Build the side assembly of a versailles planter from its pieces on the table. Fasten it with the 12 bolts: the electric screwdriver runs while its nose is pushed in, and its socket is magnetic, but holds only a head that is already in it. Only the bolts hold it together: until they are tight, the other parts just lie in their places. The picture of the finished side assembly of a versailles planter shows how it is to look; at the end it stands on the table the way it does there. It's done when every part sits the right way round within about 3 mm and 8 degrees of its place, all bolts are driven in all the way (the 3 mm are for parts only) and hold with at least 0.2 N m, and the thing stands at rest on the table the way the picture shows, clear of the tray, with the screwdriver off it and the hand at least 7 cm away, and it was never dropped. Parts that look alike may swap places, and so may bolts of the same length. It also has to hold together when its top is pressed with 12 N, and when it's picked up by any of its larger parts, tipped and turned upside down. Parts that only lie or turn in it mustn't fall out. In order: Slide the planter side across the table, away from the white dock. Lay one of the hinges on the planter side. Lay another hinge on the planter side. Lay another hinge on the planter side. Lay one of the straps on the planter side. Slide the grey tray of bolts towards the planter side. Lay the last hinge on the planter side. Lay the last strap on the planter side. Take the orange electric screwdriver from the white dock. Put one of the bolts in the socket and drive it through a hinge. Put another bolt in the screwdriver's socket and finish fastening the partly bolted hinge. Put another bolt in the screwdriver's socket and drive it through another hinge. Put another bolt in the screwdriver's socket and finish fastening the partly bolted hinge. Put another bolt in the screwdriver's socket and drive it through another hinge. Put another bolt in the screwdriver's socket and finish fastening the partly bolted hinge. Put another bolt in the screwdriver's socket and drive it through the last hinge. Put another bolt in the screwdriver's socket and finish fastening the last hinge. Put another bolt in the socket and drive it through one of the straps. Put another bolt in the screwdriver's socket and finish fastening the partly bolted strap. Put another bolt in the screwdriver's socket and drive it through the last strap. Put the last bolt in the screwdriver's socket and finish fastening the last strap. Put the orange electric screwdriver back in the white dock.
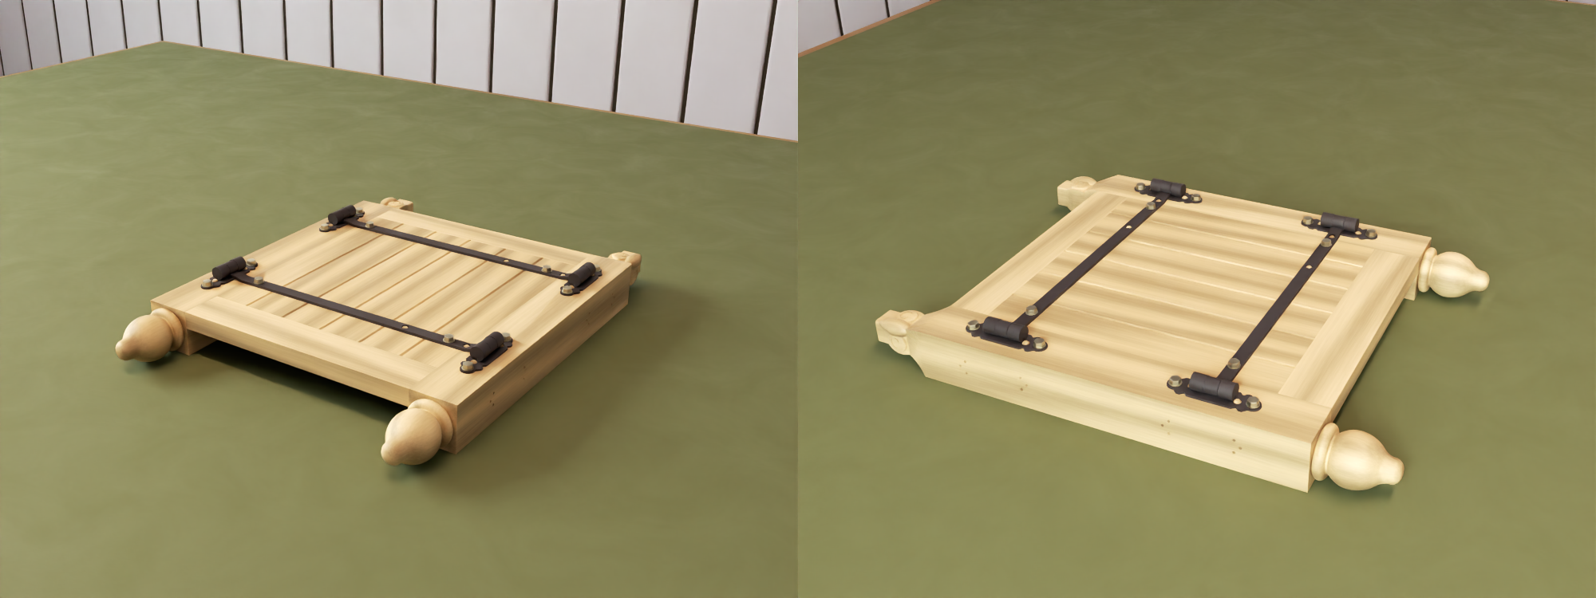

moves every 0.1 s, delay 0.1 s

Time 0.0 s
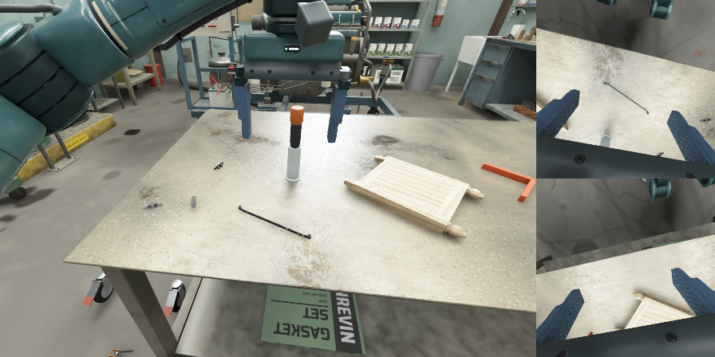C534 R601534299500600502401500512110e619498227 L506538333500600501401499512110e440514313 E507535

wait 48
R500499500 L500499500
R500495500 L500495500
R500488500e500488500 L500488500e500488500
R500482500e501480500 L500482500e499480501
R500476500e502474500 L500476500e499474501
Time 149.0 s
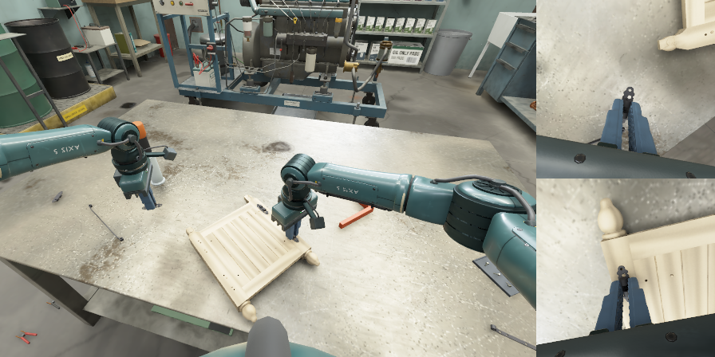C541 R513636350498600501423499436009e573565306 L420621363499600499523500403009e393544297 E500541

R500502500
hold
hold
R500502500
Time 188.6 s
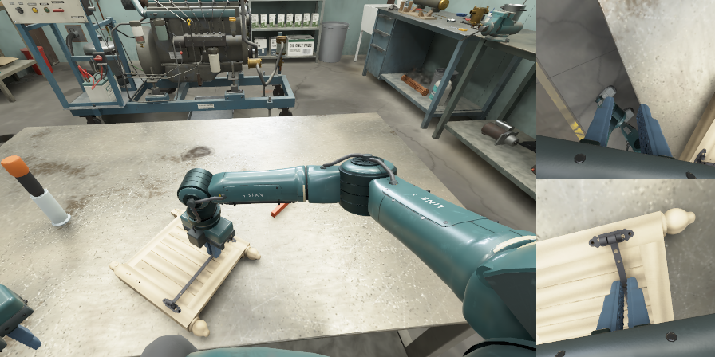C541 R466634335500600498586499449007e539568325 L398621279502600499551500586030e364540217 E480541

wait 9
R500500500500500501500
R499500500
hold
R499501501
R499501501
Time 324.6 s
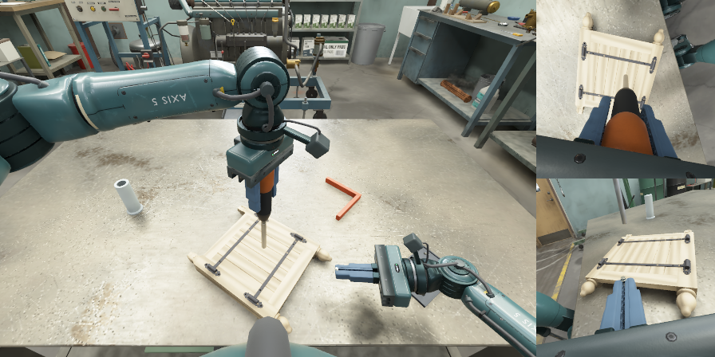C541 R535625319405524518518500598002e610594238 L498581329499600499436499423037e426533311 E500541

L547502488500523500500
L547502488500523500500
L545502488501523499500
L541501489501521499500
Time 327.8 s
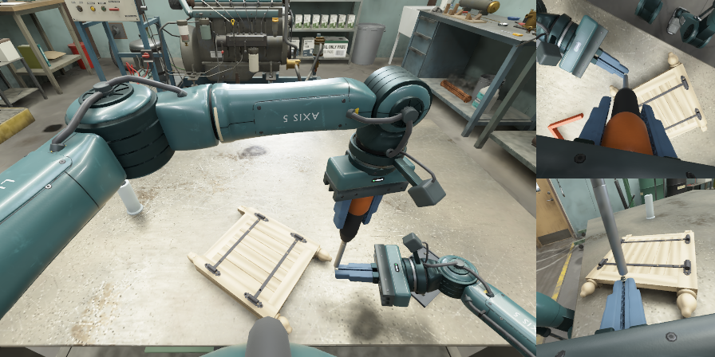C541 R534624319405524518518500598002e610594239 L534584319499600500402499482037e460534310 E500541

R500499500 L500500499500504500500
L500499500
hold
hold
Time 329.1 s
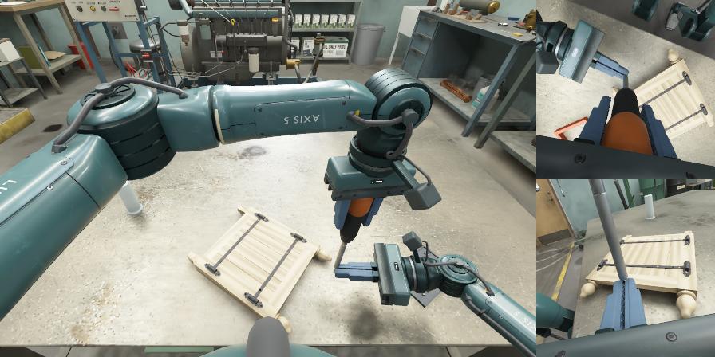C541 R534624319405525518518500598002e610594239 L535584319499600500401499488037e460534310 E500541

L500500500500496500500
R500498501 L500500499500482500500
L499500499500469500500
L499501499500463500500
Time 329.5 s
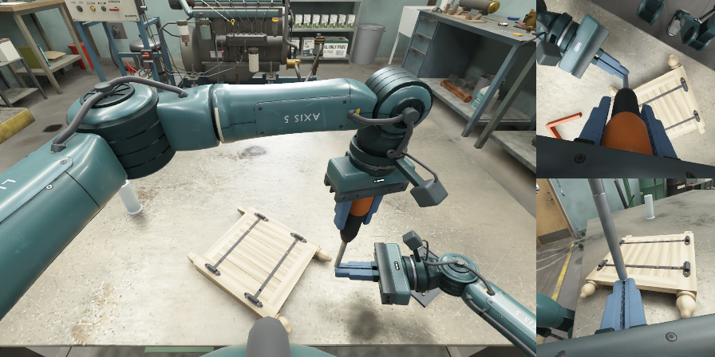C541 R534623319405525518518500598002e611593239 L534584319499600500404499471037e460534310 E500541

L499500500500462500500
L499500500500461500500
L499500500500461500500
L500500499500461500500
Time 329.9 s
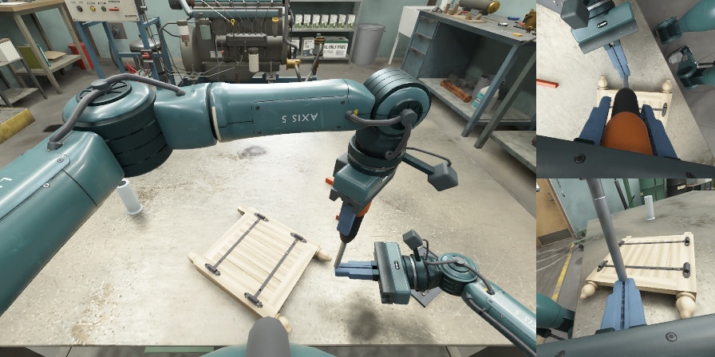C541 R534623319405525518518499598001e611593239 L534584319499600500435499424037e459533310 E500541

L500499499500462500500
L500499499500462500500
L500499500500461500500
L500500500500461500500
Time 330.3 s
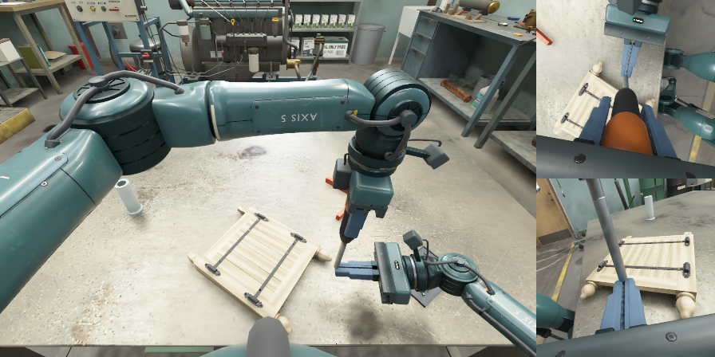C541 R534623319405524518518500598002e611593239 L533584318499600499485499401037e459532310 E500541

L500500499500465500500
L500499499500479500500
hold
hold
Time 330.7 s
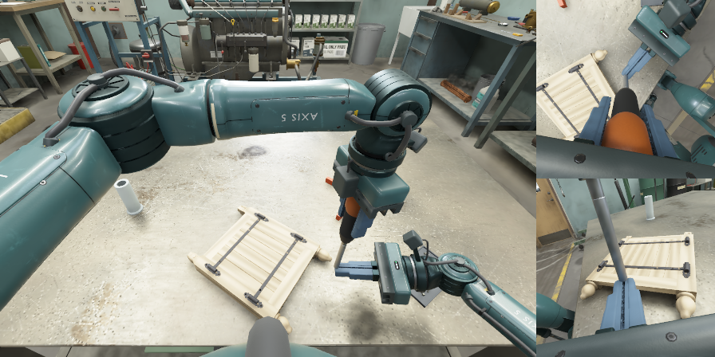C541 R534623319405524518518500598001e611594239 L533584318500600499525499403037e459532310 E500541

hold
hold
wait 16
R499500500500500500514
R499500500500500500508
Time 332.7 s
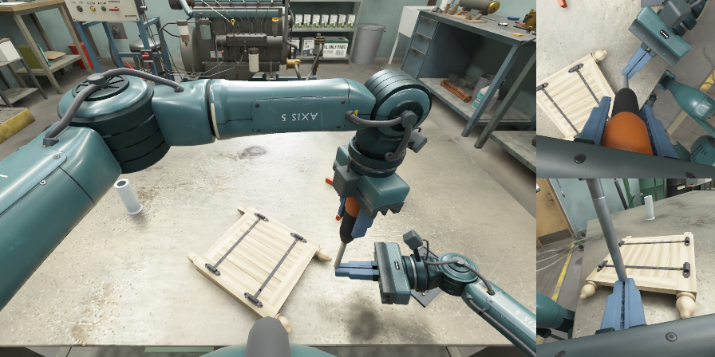C541 R534623319405524518518500598001e611593239 L533584318500600499525499403037e459532310 E500541

hold
hold
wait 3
L500497500
L500494500
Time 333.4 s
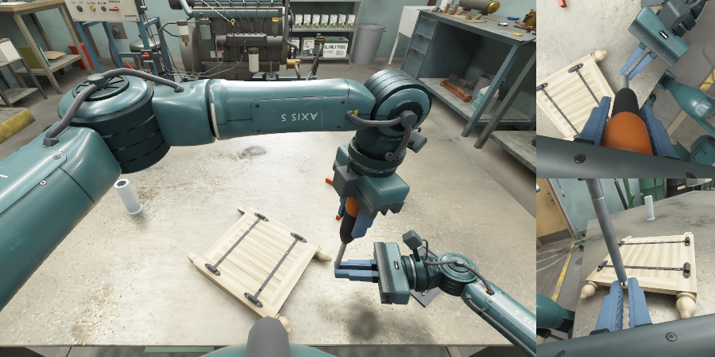C541 R534623319405524518518500598009e611594239 L533584318500600499525499403037e459532310 E500541

L500491500
L500490500
L500492500
hold
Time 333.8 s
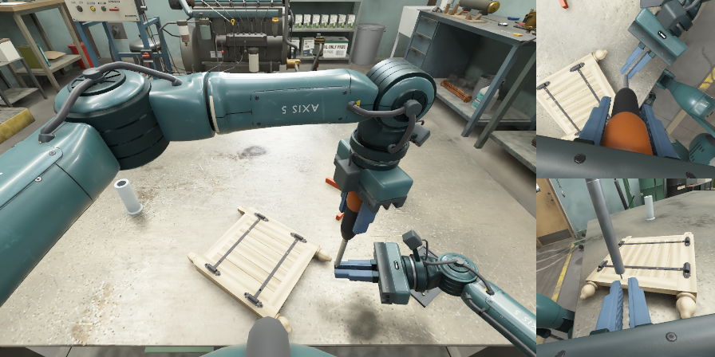C541 R534623319405524518518500598009e611594239 L533581318500600499525499403037e459530310 E500541

hold
hold
hold
hold
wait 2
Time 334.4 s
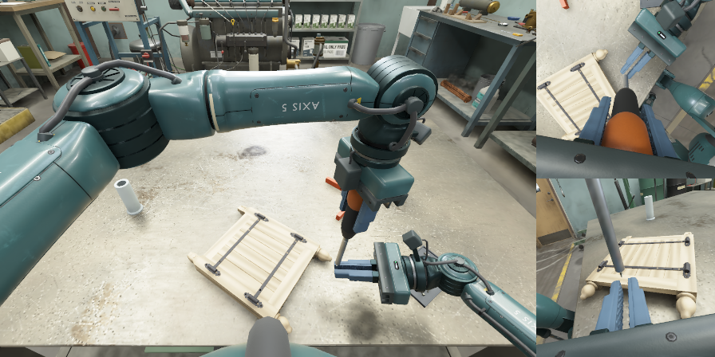C541 R534623319405524518518500598009e611594239 L533581318500600499525499403037e459530310 E500541

hold
hold
hold
hold
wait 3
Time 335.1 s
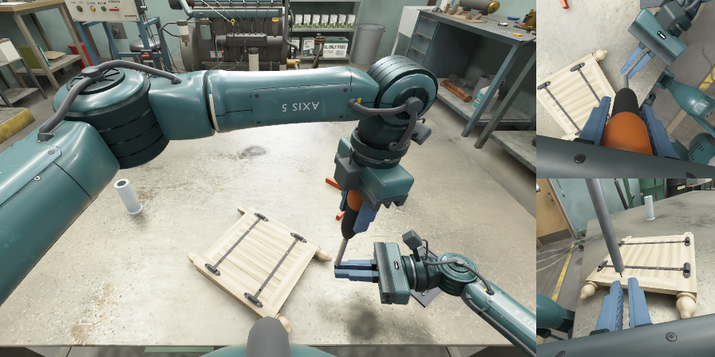C541 R534623319405524518518500598009e611594239 L533581318500600499525499403037e459530310 E500541

R505498499 L497499503
R511496498 L492499509
R519494497498501499500 L485499517
R526493496494501498500 L479500525
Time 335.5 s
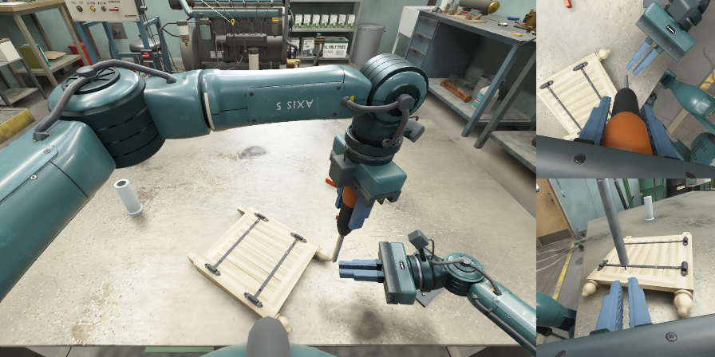C541 R537622319405525518519500598009e612592238 L531581321500600499525499403037e458530310 E500541

R530496499484504496500 L474500531
R529501502473508494500 L472499534
R528504506464513491500 L471498536
R527508507459517489500 L470499536501499500500
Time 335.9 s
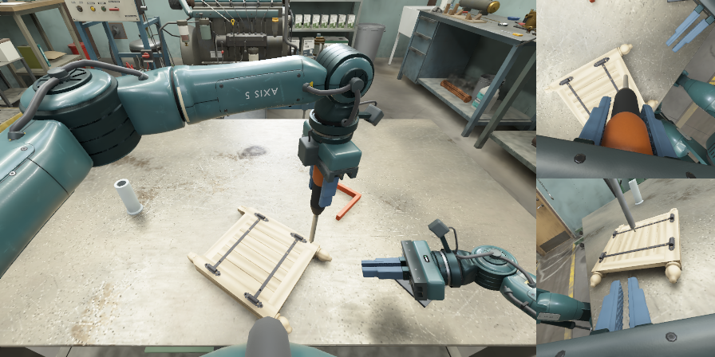C541 R549621318408536517528527592009e619583238 L520581334500600499525499403037e450531312 E500541

R527509508458521488500 L470500535
R527510508458524488500 L470500535
R528509508460527487500 L472503533
R529509508461530487500 L474508529
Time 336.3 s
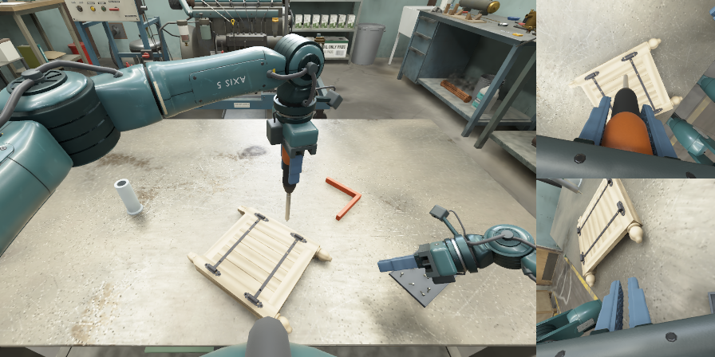C541 R561626321422561514559565548009e626570243 L508581350500600500526500403037e443531312 E500541

R528509507464533487500 L479514524
R529509507466535486500 L484519520
R529508507469537485500 L488523516
R529507508472539485500 L489525513
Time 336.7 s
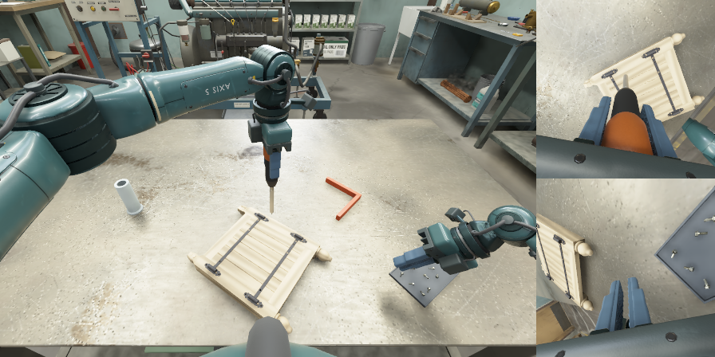C541 R574629323442581510578559479009e627564248 L499588360500600500526500403037e440535313 E500541

R529507508475541485500 L491522510
R529507508477542484500 L494517507
R530507508480544483500 L497510505
R529507507484545483500
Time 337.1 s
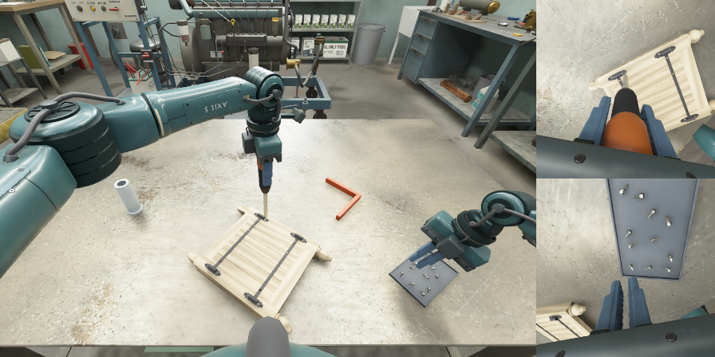C541 R586632326467594505556524421009e626564253 L496598364500600500526500403037e440540313 E500541

R529507507488544483500
R526507506491541484500 L500498499
R520511505495532487500
R513517503497520491500
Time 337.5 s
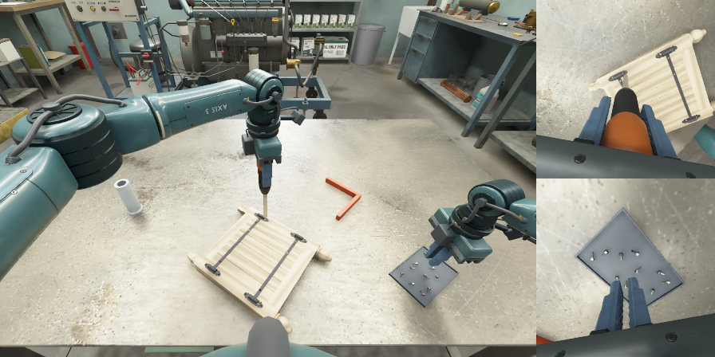C541 R597635329492600501501502400009e624566258 L496598364500600500526500403037e440540313 E500541

R507520501499511495500
R503518500
R500512499500501500500
R500505500
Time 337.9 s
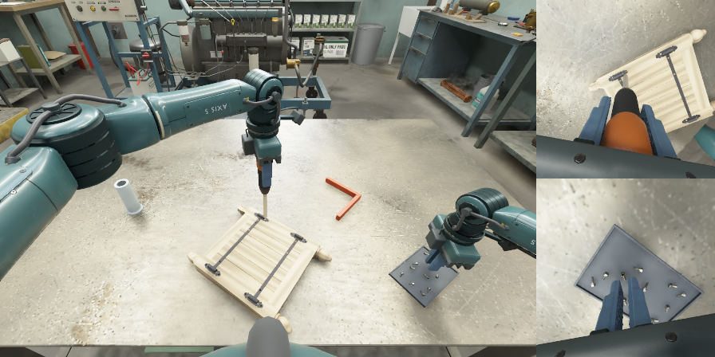C541 R599642329499600500487500401009e622570260 L496598364500600500526500403037e440540313 E500541

hold
hold
hold
hold
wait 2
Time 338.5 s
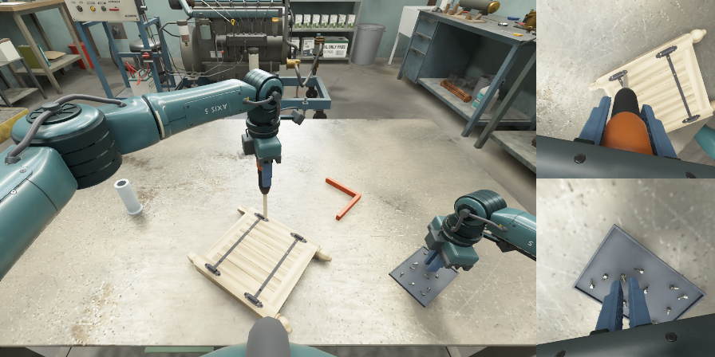C541 R599643330499600500487500401009e621570260 L496598364500600500526500403037e440540313 E500541

hold
hold
hold
hold
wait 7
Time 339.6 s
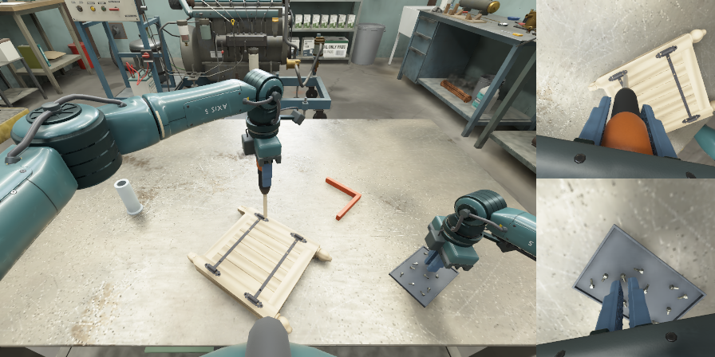C541 R599643330499600500487500401009e621570260 L496598364500600500526500403037e440540313 E500541

hold
hold
hold
hold
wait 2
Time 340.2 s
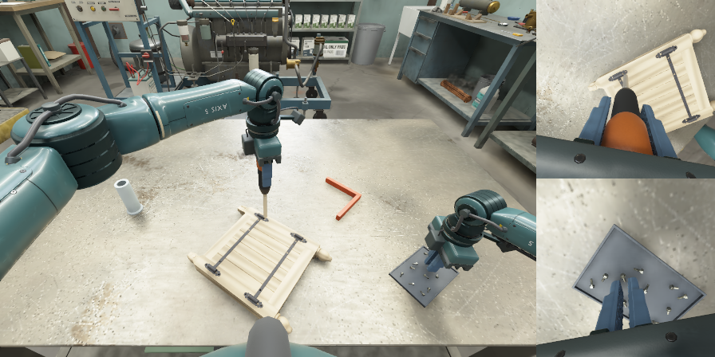C541 R599643330498600500487500401009e621570260 L496598364500600500526500403037e440540313 E500541

R500501499500499500500 L501500501
R499504499500496500500 L503503502
R498506500500496500500 L504506502
R498506500500497500500 L503506501
R499505500500499500503 L501504500
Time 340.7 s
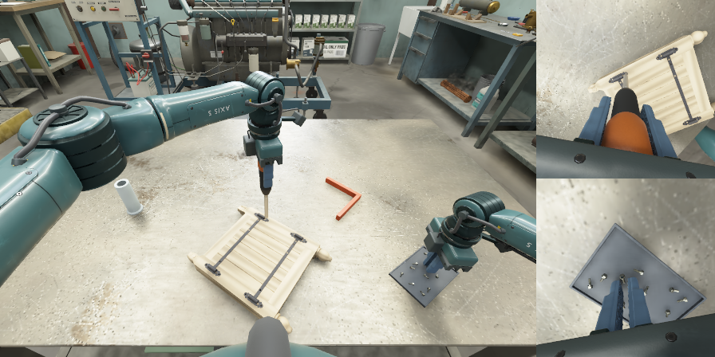C541 R599644329498600500491500400009e621571261 L497600364500600500526500403037e442541313 E500541

R500502500500500500503 L501501500
R501501500500500500496
R502501500 L500499500
R503501500 L499499500
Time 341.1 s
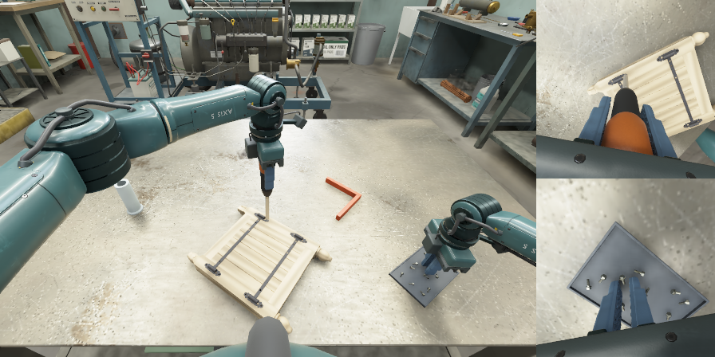C541 R599646329499600500492500400010e621571261 L497601365500600500526500403037e443542313 E500541

hold
R502501500500500500495 L499499499
L501500499
hold
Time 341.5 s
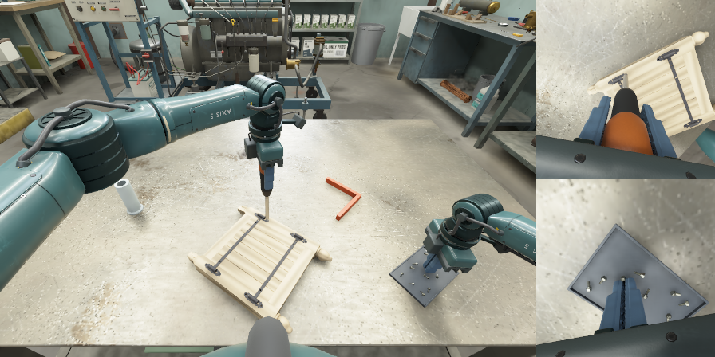C541 R600646329498600500492500400002e621571261 L497601364500600500526500403037e442542313 E500541

hold
L500499501
L500500501
L500500500
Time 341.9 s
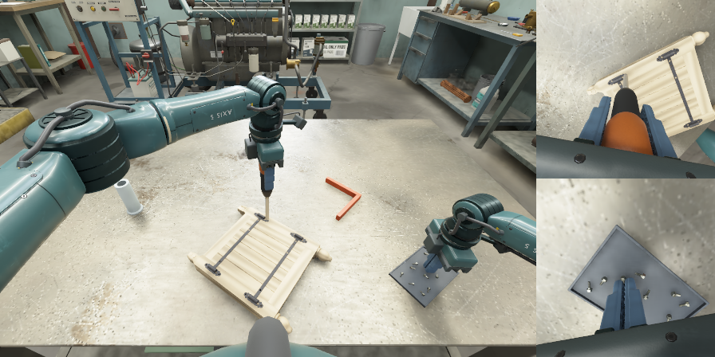C541 R600646329498600500492500400002e621571261 L497601365500600500526500403037e442542313 E500541

hold
hold
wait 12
R500499500 L500500500
R500491500 L500503500
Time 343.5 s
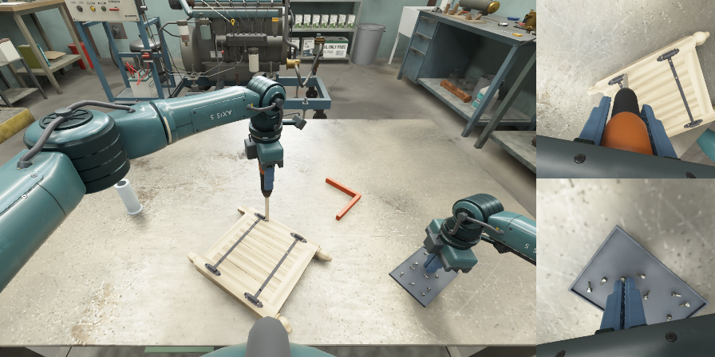C541 R600646330498600500492500400002e621571261 L497601365500600500526500403037e442542313 E500541

R499481500 L499505500
R497471501500497501500 L499506500
R492469502501491502500 L499508500
R481474502502480505500 L499507500
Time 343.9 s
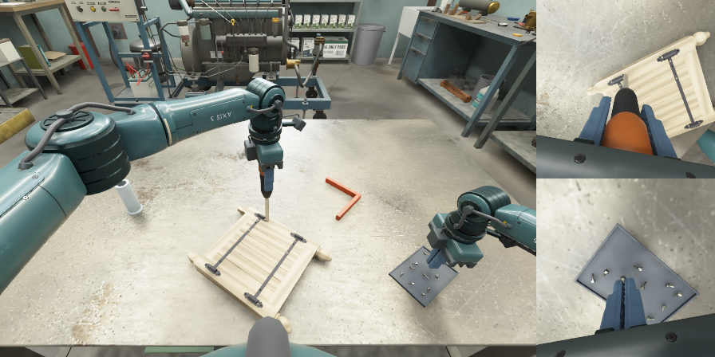C541 R599638330498600500493500400002e622568260 L497602365500600500526500403037e442543313 E500541

R470484501503468508500
R461493503505459510500
R456498504507454510500
R454499503510452510500
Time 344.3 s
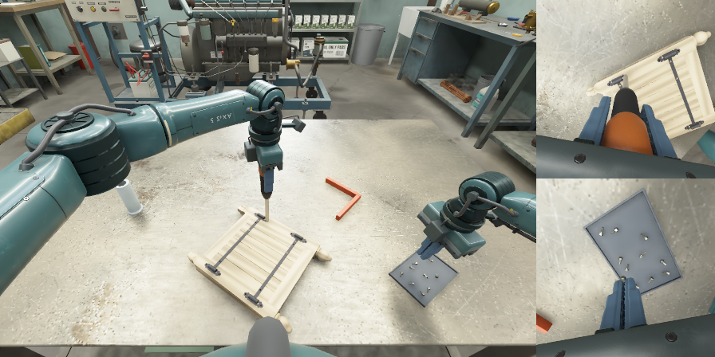C541 R588631330487599502535507407002e623567261 L497603365500600500526500403037e442543313 E500541

R454498503513452511500 L500506500
R454499504515452511500
R454499504517453510500
R454498504519454509500
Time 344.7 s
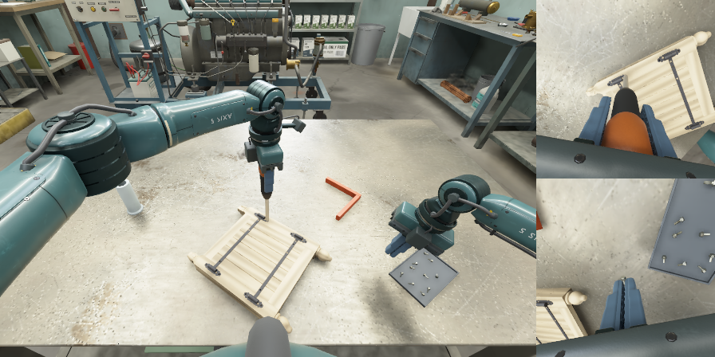C541 R569630332470595505584529454002e620571264 L497603365500600500526500403037e442543313 E500541

R455498504521455509500
R455498504523456509500
R455498503525457508500
R454498503527458507500
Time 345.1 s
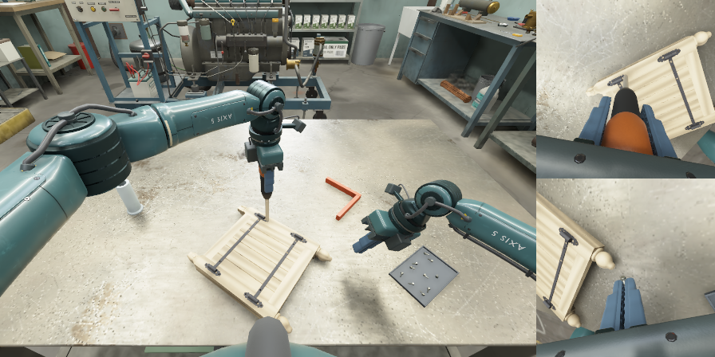C541 R550630334454588508586543526002e616576267 L497603365500600500526500403037e442543313 E500541

R454498503529460507500 L499506500
R455498503530461508500
R456499503530464507500
R459502504526472505500
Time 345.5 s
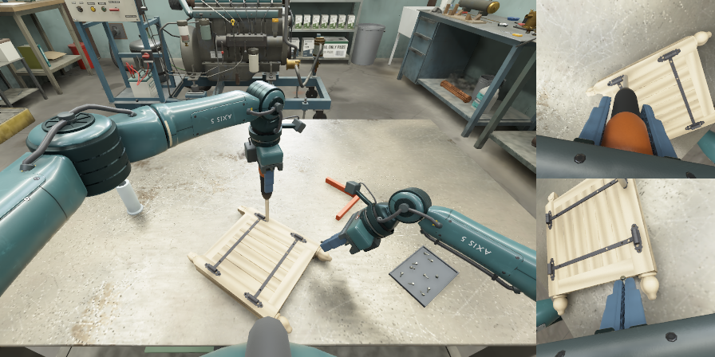C541 R530629336439579511548526584002e610582271 L497603365500600500526500403037e442543313 E500541

R461505504519481503500
R463510505510490502500
R466513506504496501500
R470513506 L500506500
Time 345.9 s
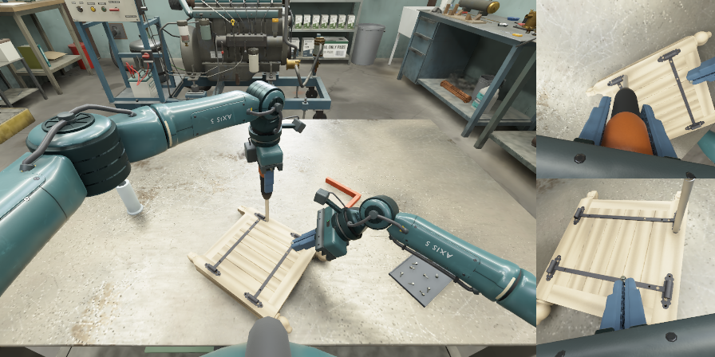C541 R513631339432572513519501598002e601588275 L497603365500600500526500403037e442543313 E500541

R475511505501500500500
R484510504
R493509502
R498508501
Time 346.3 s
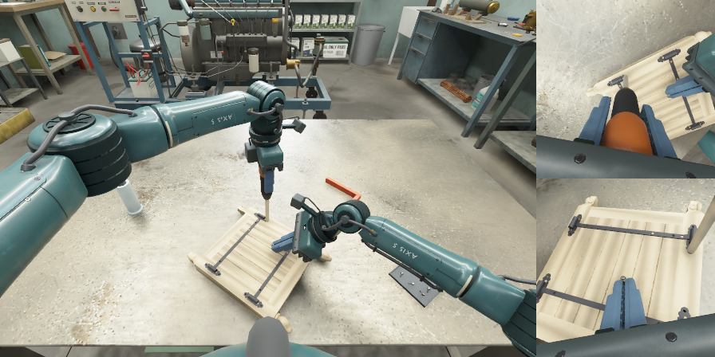C541 R502635341431571513518500598002e592592279 L497604365500600500526500403037e442543313 E500541

R500507500 L499506500
hold
hold
hold
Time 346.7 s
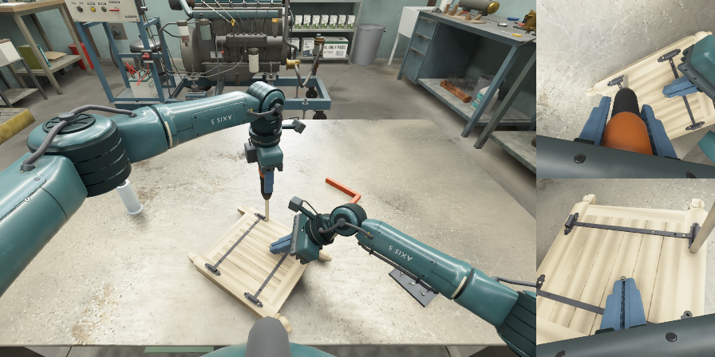C541 R502637341431571514518499598002e591592279 L497604365500600500526500403037e442543313 E500541

hold
hold
hold
hold
